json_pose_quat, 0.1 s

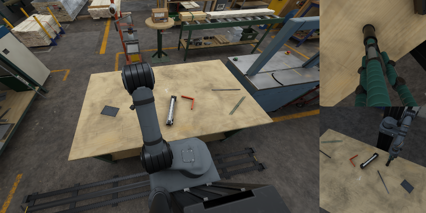R 447 193 171, -1 1 -100, -2 -100 -1, 33. Base. Camera 10 156 860, 55 -10 -83, -18 -98 0
{"arm": {"position": [0.447, 0.193, 0.171], "rotation": [0.003, -1.000, 0.008, 0.006], "gripper": 0.033}, "base": [0.000, 0.000, 0.000]}

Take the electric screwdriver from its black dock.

{"arm": {"position": [0.448, 0.193, 0.171], "rotation": [0.002, -1.000, 0.008, 0.004], "gripper": 0.000}}
